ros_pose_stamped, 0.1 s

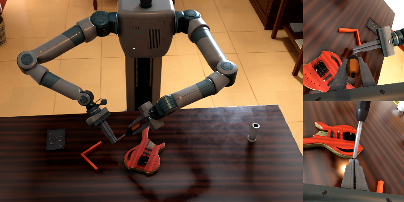R 570 -194 97, 53 51 -67, 80 -57 21, 2. L 609 -94 221, -20 -57 -79, -68 -50 53, 27. Base. Camera 1805 -134 1547, -72 7 -69, 8 100 3
right_pose: {position: {x: 0.5702, y: -0.1943, z: 0.0966}, orientation: {x: -0.793, y: -0.456, z: -0.393, w: 0.096}}
right_gripper: {position: 0.0017}
left_pose: {position: {x: 0.6087, y: -0.0939, z: 0.2206}, orientation: {x: 0.866, y: -0.384, z: 0.026, w: 0.319}}
left_gripper: {position: 0.0275}
base: {forward: 0.0000, left: 0.0000, turn_left: 0.000}

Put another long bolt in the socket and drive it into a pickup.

right_pose: {position: {x: 0.5700, y: -0.1944, z: 0.0975}, orientation: {x: -0.791, y: -0.456, z: -0.396, w: 0.096}}
right_gripper: {position: 0.0167}
left_pose: {position: {x: 0.6080, y: -0.0940, z: 0.2204}, orientation: {x: 0.865, y: -0.385, z: 0.024, w: 0.321}}
left_gripper: {position: 0.0000}
base: {forward: 0.0000, left: -0.0001, turn_left: 0.000}
